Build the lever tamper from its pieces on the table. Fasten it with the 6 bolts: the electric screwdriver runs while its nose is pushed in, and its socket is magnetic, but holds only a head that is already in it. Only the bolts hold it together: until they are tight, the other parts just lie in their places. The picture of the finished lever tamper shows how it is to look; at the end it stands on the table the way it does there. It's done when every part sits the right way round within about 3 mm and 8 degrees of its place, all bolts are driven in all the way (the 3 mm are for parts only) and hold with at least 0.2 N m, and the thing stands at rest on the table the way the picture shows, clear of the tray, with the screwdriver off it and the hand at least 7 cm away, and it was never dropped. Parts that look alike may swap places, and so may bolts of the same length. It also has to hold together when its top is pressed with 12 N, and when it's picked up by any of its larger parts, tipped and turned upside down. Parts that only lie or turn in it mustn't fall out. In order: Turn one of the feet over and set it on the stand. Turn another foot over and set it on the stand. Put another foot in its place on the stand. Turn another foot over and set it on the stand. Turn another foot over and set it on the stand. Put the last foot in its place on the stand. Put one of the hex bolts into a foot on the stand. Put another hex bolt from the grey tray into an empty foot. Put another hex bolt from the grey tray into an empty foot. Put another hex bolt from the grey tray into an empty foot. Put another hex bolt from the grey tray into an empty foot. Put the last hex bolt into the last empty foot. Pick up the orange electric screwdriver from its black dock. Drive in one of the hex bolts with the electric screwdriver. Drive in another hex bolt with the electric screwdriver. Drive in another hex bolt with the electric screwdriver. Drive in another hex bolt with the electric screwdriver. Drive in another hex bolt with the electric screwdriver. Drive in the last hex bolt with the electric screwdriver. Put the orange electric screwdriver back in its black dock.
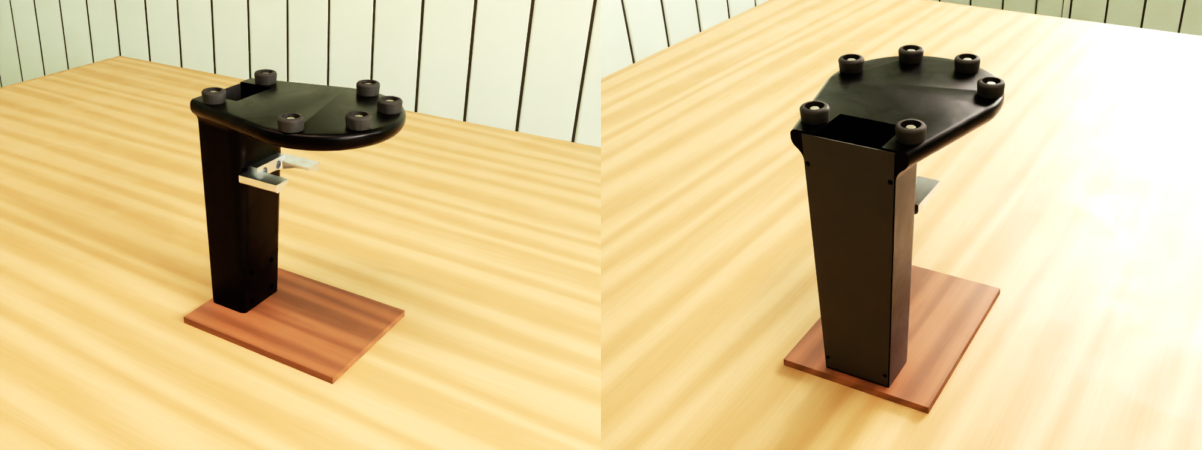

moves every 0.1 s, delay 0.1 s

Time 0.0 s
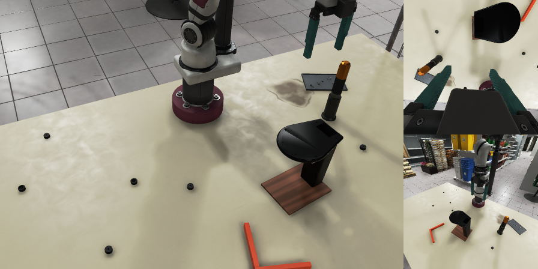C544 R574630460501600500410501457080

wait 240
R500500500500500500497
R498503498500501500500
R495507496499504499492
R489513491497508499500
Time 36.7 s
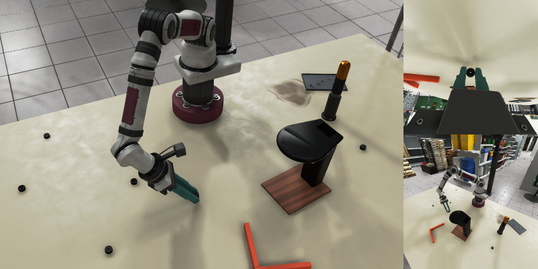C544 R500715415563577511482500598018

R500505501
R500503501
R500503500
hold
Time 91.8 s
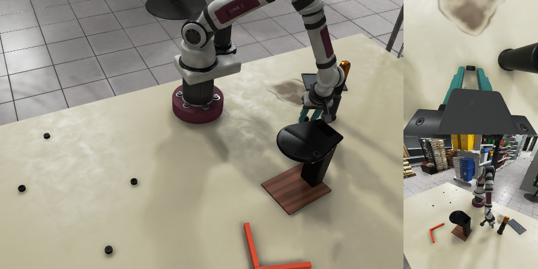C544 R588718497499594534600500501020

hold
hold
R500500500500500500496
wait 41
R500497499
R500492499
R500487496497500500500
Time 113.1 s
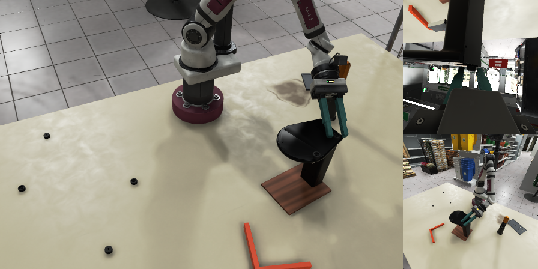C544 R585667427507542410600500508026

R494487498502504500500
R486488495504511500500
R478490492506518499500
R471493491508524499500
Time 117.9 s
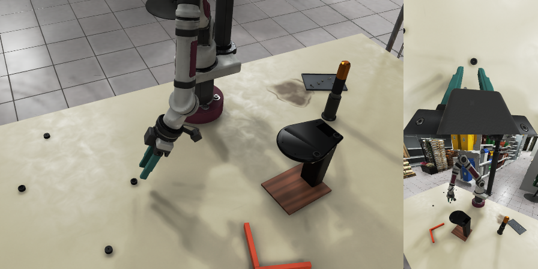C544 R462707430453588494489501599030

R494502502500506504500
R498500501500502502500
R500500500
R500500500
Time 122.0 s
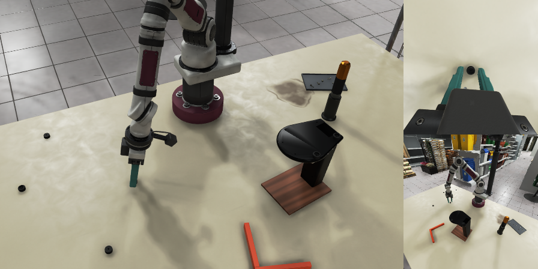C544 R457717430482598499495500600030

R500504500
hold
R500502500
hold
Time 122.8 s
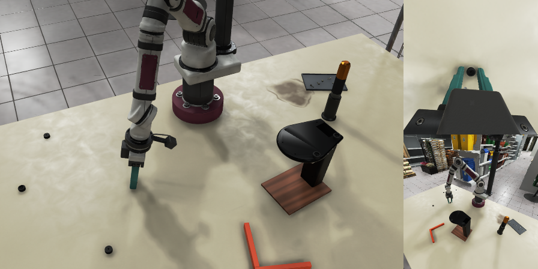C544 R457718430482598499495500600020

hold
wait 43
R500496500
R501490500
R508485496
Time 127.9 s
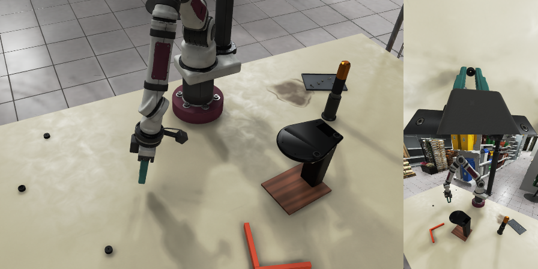C544 R468707425481598499496501600018

R539470482
R540470484500501499500
R541471485
R541472486
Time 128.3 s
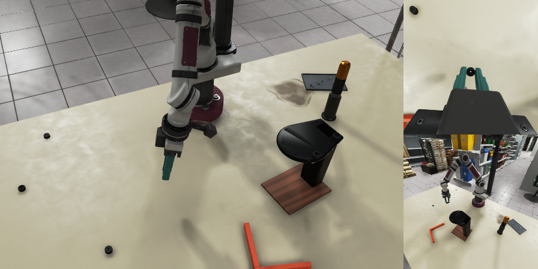C544 R483696419481598499497501600018

R542472488
R543472489500501499500
R543472488
R544472489
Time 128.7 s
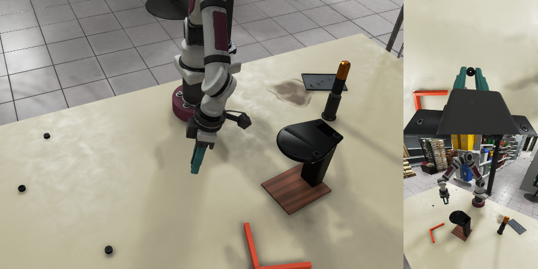C544 R503682414481598499498501600018

R545474492
R546475494500501499500
R548477495
R549479497
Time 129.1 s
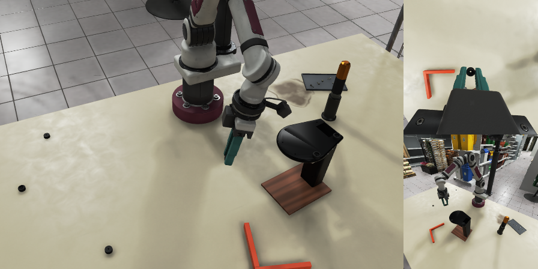C544 R523671411481598499499501600018

R549480499
R549481501
R549481502500501499500
R546484503
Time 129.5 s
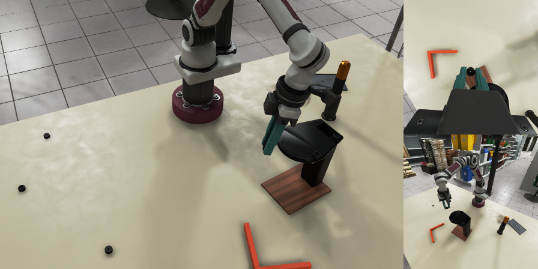C544 R544662412481598499499501600018

R542488504
R533493503
R522496502
R512498501
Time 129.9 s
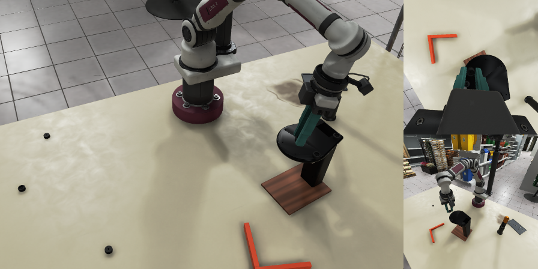C544 R559658414482598499499501600018

hold
R501500500
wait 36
R498504500
R496509500
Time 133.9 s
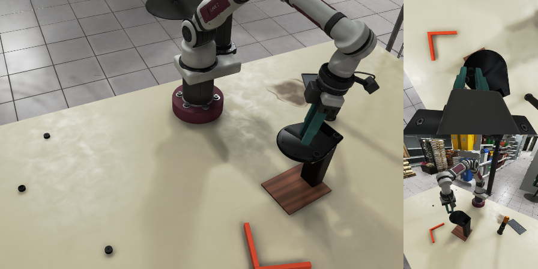C544 R560658414482598499499501600018

R494514500
R493518499
R495517499
R497513499
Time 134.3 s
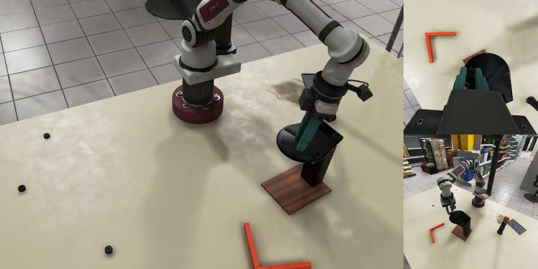C544 R557665414482598499499501600018

R499509499
R500506500
hold
R500502500
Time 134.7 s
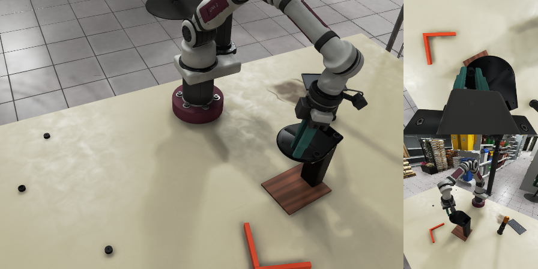C544 R557668414482598499500501600018

R500502500
R500502500
R500502500
R500502500500500500514
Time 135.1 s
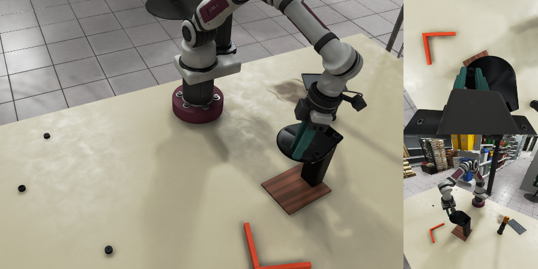C544 R557669414482598499500501600018

hold
R500501500500500500504
hold
hold
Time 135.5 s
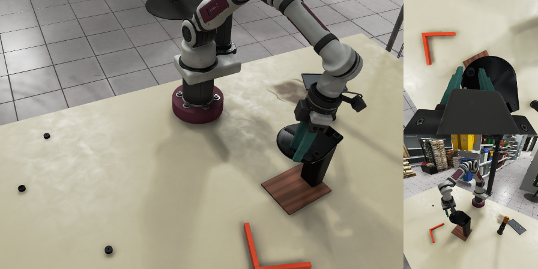C544 R557669414482598499500501600032

hold
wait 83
R500499500
R500494500
R496488499
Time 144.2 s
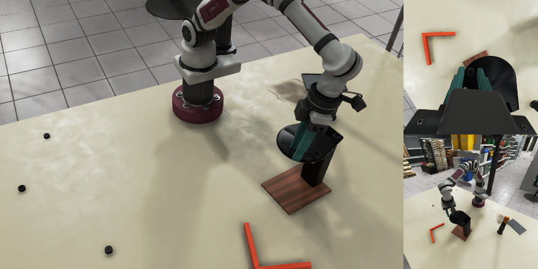C544 R557668414482598499500501600026

R486487498500500501500
R473490497500499503505
R460495494500498505500
R452501491500498505500
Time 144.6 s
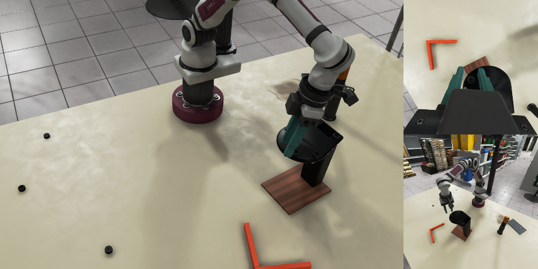C544 R546664412479598499498501600031

R451508489500498506500
R451513488500498506500
R451518487500497506500
R452521486500497506500
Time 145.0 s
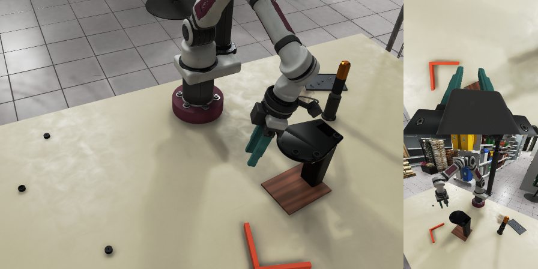C544 R527668407473596498495501600031

R453523486500498506500
R455524487499498505500
R457525485499498505500
R458526483499498505500
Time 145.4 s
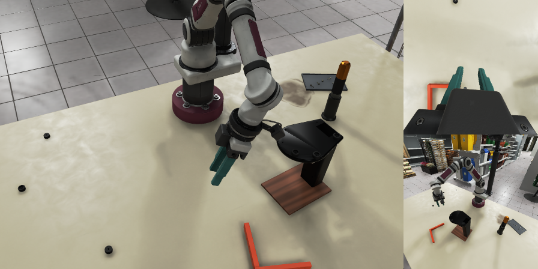C544 R506680400465594497492500600031

R458527483499497505500
R458527484499497505500
R458526483499498505500
R457525482499498505500
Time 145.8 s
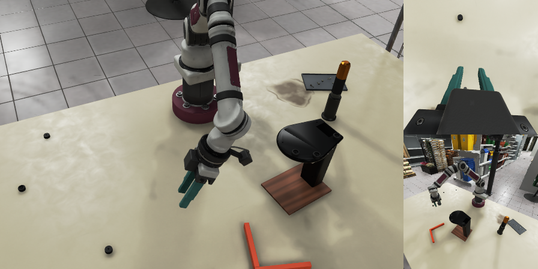C544 R487691392459591496489500599031

R456523482498498504500
R455522483498498504500
R454520483499498504500
R455519483499498504500
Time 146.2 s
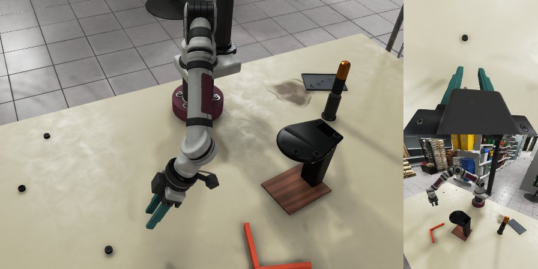C544 R468701385455589494486500599031

R460516484498498504500
R466513486498498504500
R475509491
R484505495
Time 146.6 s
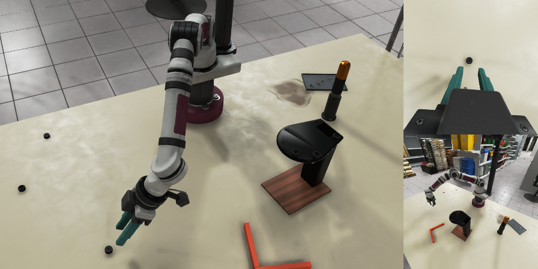C544 R454706379451587492484500599031

R492502497
hold
R500500499500500501500
hold
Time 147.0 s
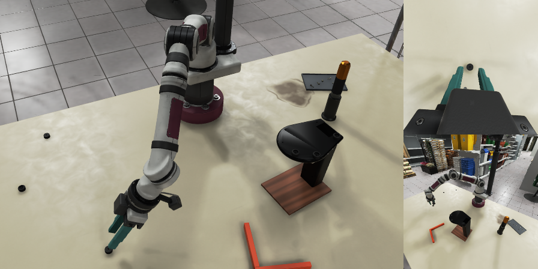C544 R452707378451587492484501599031

hold
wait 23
R500501500500500501500
R499503500499500504500
R498505500499500507500
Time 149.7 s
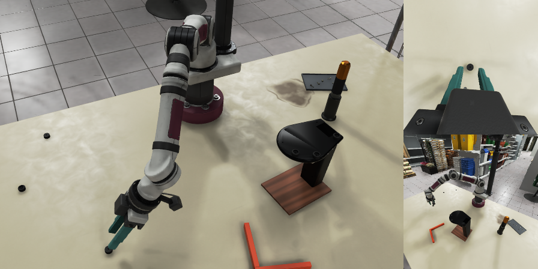C544 R452707378449586492484501599031

R496508500499500511500
R495510500498500514500
R495511499497499516500
R495511499498499515500
